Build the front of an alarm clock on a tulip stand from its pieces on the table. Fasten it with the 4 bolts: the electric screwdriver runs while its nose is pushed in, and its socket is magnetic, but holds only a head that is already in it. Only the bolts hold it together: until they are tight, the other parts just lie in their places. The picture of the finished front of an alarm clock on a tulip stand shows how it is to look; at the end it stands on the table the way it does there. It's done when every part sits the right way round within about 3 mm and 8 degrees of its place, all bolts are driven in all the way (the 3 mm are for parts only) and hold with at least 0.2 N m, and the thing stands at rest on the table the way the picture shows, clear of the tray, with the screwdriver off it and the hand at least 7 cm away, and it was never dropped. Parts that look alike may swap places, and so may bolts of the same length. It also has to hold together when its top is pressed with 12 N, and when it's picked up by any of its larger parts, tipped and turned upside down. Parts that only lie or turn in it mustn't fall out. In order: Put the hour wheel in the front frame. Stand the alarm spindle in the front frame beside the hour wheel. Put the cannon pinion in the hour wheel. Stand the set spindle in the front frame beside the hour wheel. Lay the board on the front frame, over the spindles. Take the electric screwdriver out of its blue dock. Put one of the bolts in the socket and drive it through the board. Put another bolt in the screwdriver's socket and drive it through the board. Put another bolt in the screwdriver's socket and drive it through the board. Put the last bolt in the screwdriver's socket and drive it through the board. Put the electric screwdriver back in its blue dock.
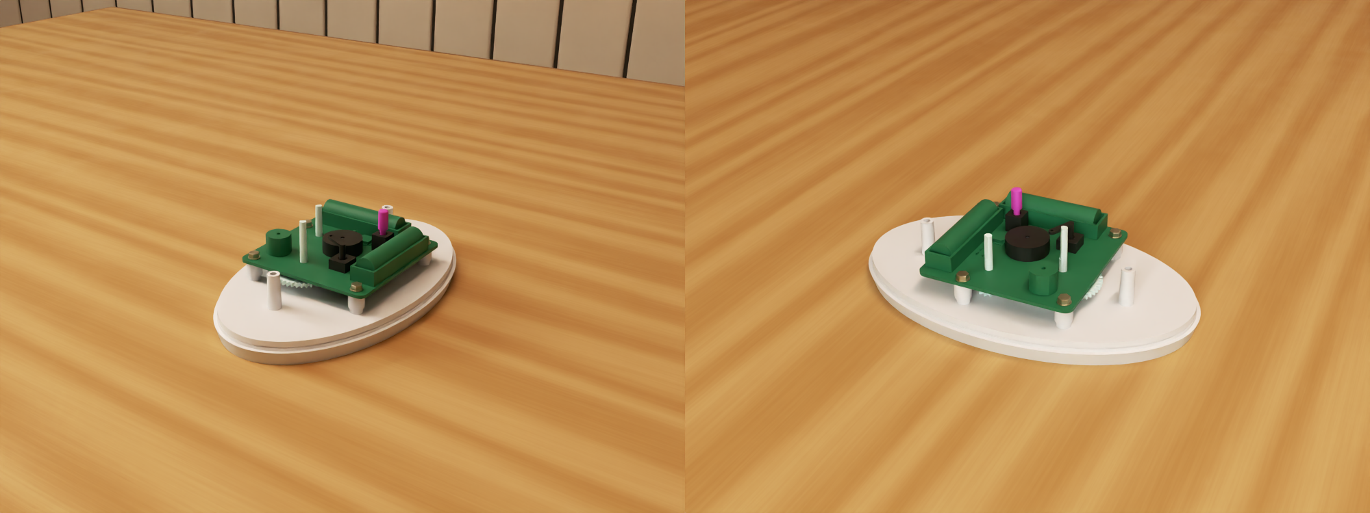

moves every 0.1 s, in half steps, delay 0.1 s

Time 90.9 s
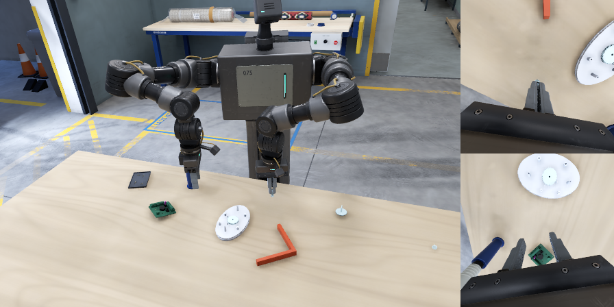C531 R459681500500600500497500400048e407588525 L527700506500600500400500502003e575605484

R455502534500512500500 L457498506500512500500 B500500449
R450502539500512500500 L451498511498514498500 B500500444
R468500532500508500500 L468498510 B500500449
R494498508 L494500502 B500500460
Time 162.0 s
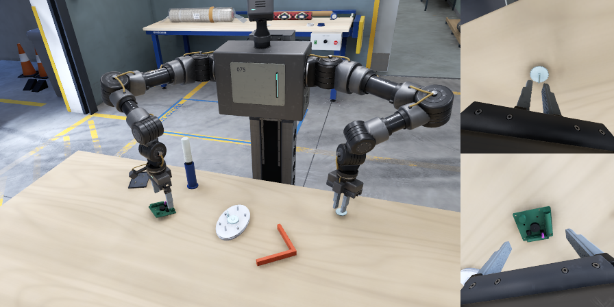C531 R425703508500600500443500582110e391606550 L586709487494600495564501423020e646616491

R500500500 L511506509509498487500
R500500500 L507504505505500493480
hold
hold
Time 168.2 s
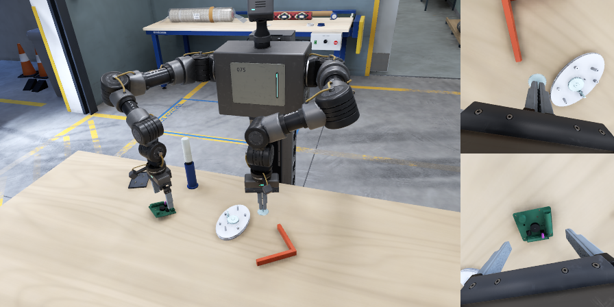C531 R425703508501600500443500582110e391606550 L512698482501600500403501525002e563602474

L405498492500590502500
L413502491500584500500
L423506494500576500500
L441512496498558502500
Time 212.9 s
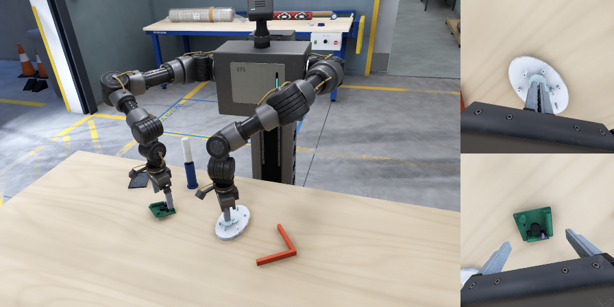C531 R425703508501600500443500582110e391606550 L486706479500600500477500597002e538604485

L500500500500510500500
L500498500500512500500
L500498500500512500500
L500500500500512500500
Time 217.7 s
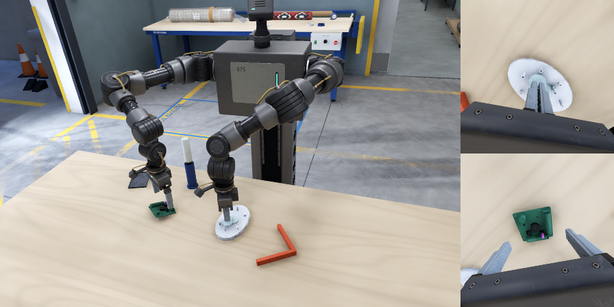C531 R425703508500600500443500582110e391606550 L486706479500600500496500600002e537603485

L500502498500510500500
L500502500500508500500e506510495
hold
hold
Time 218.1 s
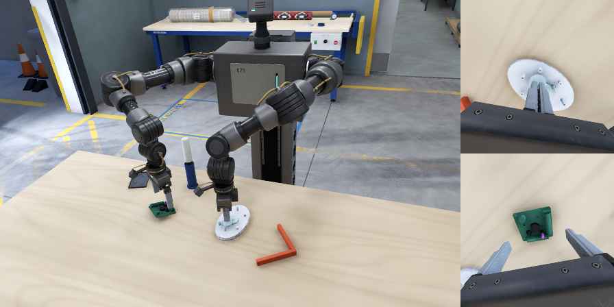C531 R425703508501600500443500582110e391606550 L485706479500600500501500600002e538604485

hold
hold
hold
hold
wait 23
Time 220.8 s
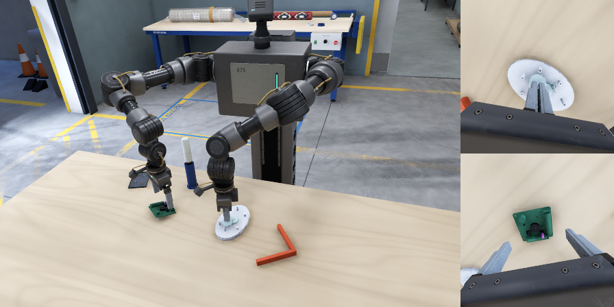C531 R425703508501600500443500582110e391606550 L485706479500600500501500600002e538604485

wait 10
L500500500498502500500
L500500500498508500500
L500500500500514500500
L500500500500514500500
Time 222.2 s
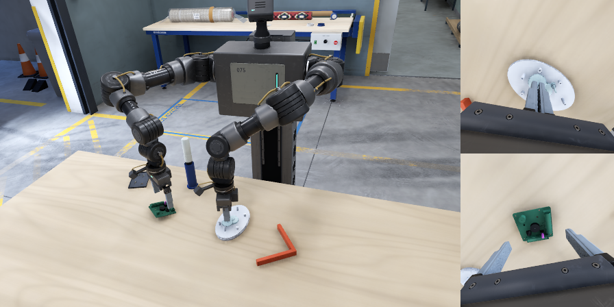C531 R425703508501600500443500582110e391606550 L485706479500600499506501600002e538604485

L500500500500514500500
L500502500500514500500
L500502500500512500500
L500502500500508500500
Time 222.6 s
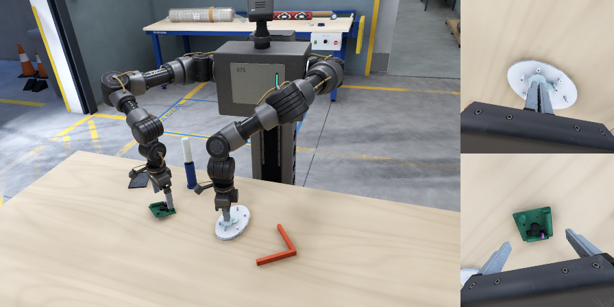C531 R425703508501600500443500582110e391606550 L486706479500600500516500599002e537603485

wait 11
L500500500
hold
hold
hold
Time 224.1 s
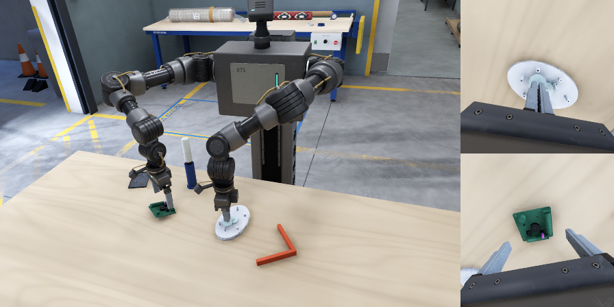C531 R425703508501600500443500582110e391606550 L485706479500600500517500599002e537603485

hold
hold
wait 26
L500500500500500500523
hold
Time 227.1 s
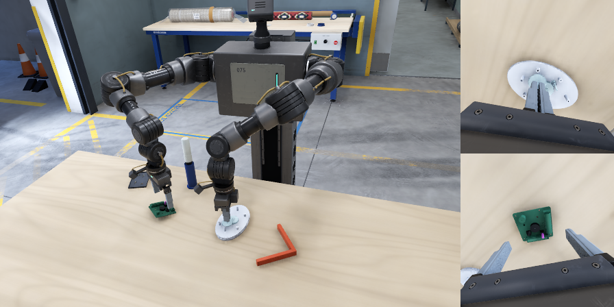C531 R425703508501600500443500582110e391606550 L485706479500600500517500599002e537603485

hold
hold
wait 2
L500496500
L500484500500496502500
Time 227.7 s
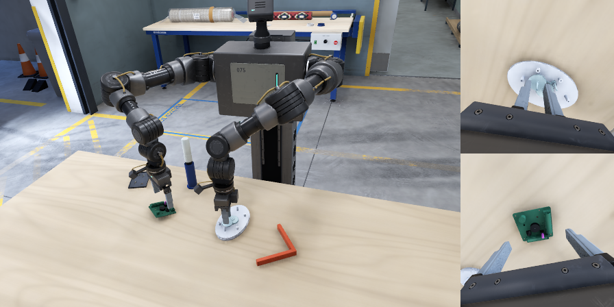C531 R425703508501600500443500582110e391606550 L485706479500600500517500599025e537603485

L498472502502490502505
L496468504504478504500
L492468505507462505500
L491474507509446507500
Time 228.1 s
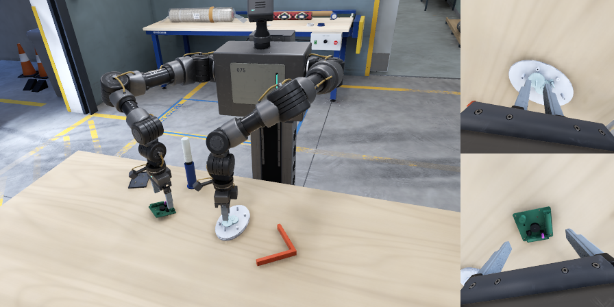C531 R425703508501600500443500582110e391606550 L485701480498600501506499600030e540600484

L487480511513438509500
L487484511515432509500
L485486512517432506500
L485490514519432506500
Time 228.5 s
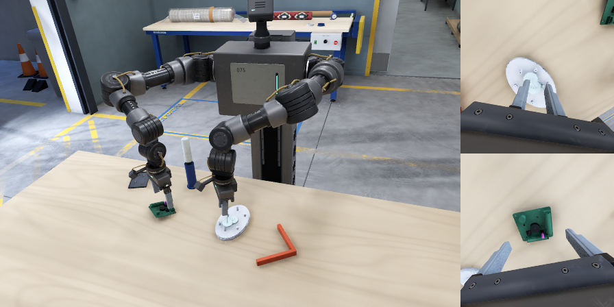C531 R425703508501600500443500582110e391606550 L482697482490599508462489592030e546604480

L485494514521430506500
L487500513521432504500
L487504511522434502500
L485506512524434500500
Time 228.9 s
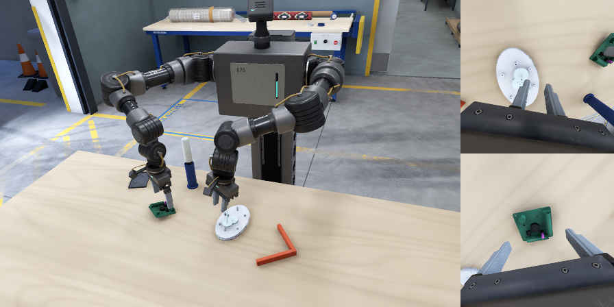C531 R425703508501600500443500582110e391606550 L479696484481597515424476561030e551610478

L485506512526434499500
L485506512526436499500
L487508511528436497500
L487510511530436497500
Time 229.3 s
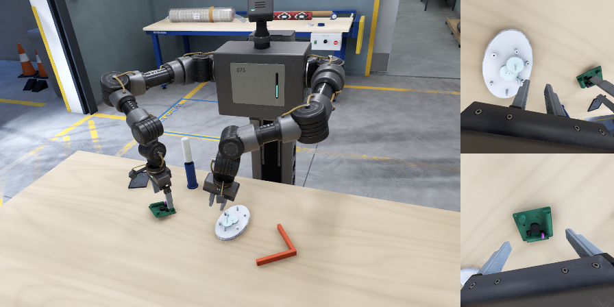C531 R425703508501600500443500582110e391606550 L476697487473594522406470515030e555619477

L487514511532438495500
L485518512532440495500
L485524512533440493500e513544505
L485526512533440493500
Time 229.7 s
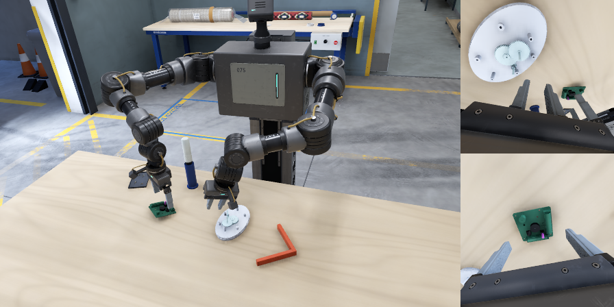C531 R425703508501600500443500582110e391606550 L473701489465589529409476467030e557628477

L487528511535442492500
L487528509533448493500
L491528509527458493500
L493528507519470494500
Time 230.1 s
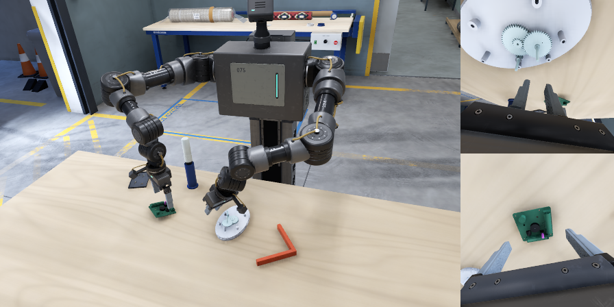C531 R425703508500600500443500582110e391606550 L470706491458584535429493430030e559638479

L496524504512482497500
L498516502
L500508500502498500500
L500504500
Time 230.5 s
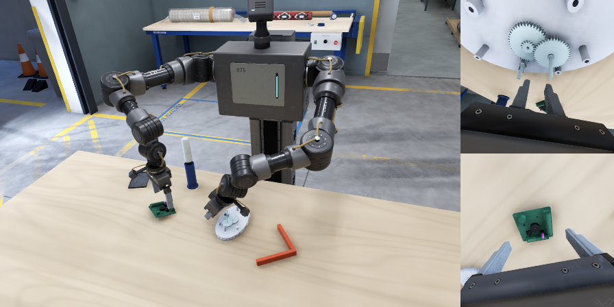C531 R425703508501600500443500582110e391606550 L470711492456582536437500422030e559642480

hold
hold
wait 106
L502492500500498498500
L504476498499494494500
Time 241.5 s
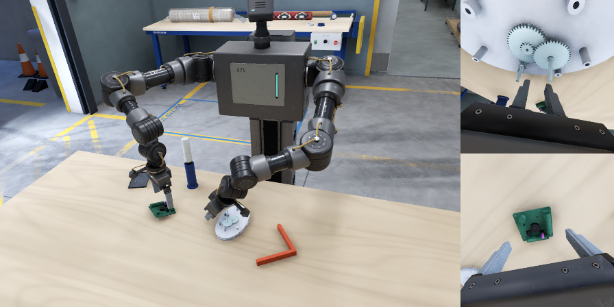C531 R425703508501600500443500582110e391606550 L470711492456582536437501422030e559642480

L509460493499488488500
L517448486498478476500
L526448479496466466500e483436490
L530454475494456460500e473416491
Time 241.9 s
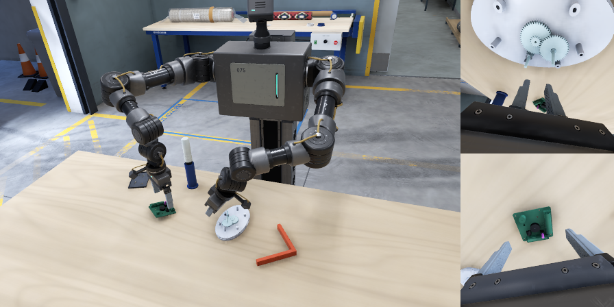C531 R425703508500600500443500582110e391606550 L472703490462587530448507415030e558633478

L535468472491452457500e465406496
L537484470488448457500e458410502
L535498472486448459492e453422511
L533512472484450463500e448438519
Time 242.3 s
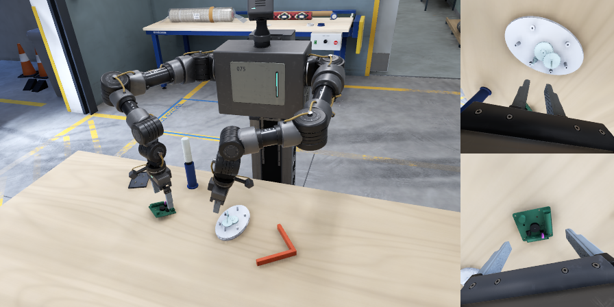C531 R425703508501600500443500582110e391606550 L479697484482597514483511402030e550616478

Re500498500 L530524475485456469500e450456523
L522528482488468479500e458476520
L515530488493480487500
L510530495495490494500e483508510
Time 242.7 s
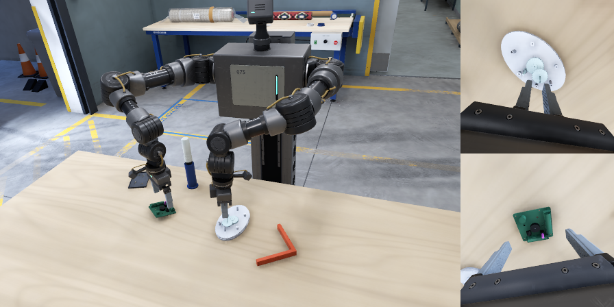C531 R425703508500600500443500582110e391605549 L485702479498600501512502401022e542610482

Re498508502 L504524500498496498500
L500512500
hold
hold
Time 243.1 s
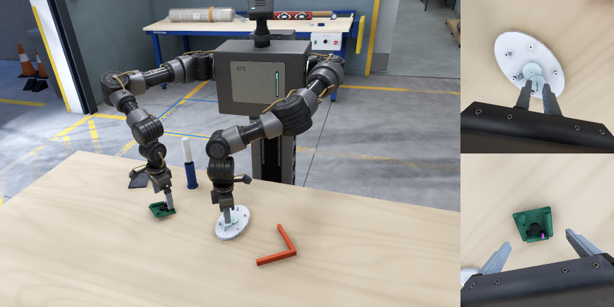C531 R425703508501600500443500582110e391606550 L485706479500600500515500401022e541612483

L502500502
hold
hold
hold
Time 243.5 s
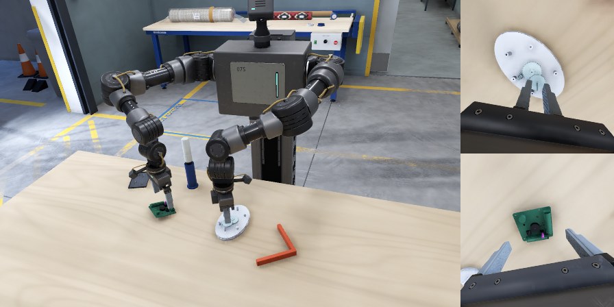C531 R425703508501600500443500582110e391606550 L485706479500600500515500401022e541612483

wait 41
L500500500500500500491
hold
hold
hold
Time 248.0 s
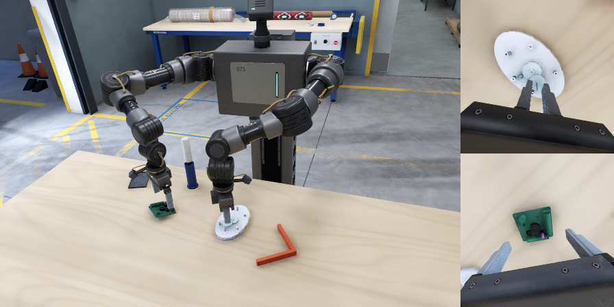C531 R425703508501600500443500582110e391606550 L485706479500600500515500401013e541612483

L500500500500500500487
hold
hold
hold
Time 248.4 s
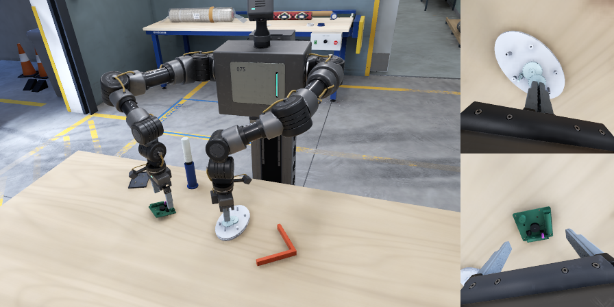C531 R425703508501600500443500582110e391606550 L485706479500600500515500401002e541612483

hold
L500498498
hold
L500498500
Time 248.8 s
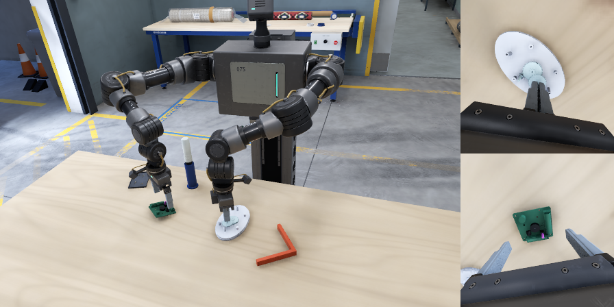C531 R425703508501600500443500582110e391606550 L485706479500600500515500401002e541612483

hold
L500498502500494500500
L500498500500488500500
L500500500500486500500
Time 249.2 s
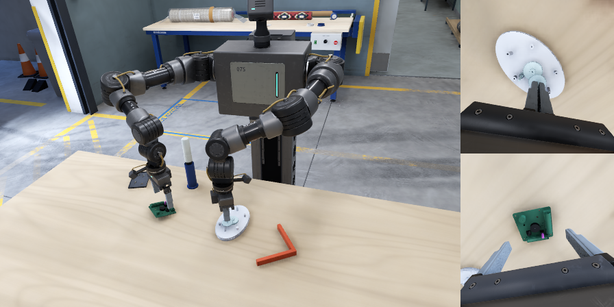C531 R425703508501600500443500582110e391606550 L485706479500600500519500402002e541612483

L500500500500488500500
L500500500500492500500
hold
hold
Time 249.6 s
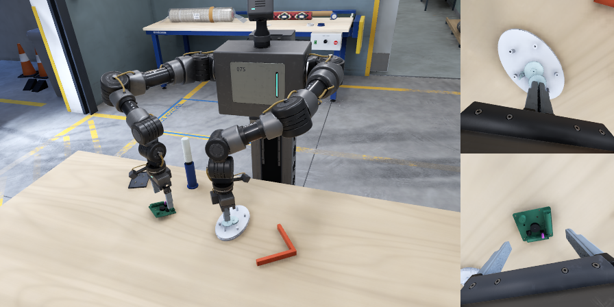C531 R425703508501600500443500582110e391606550 L485706479500600500525500403002e541613483

hold
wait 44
L500500500500498500500
L500500500500494500500
L500500502500490500500e498496500
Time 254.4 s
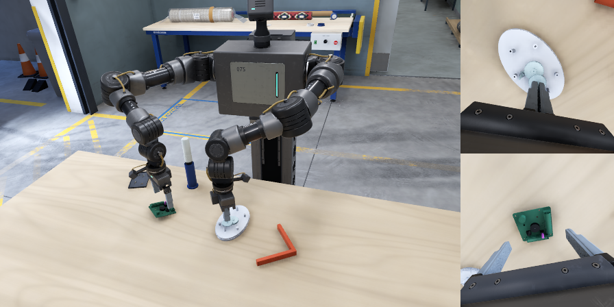C531 R425703508501600500443500582110e391606550 L485706479500600500527500404002e541613483

hold
hold
hold
L500500500
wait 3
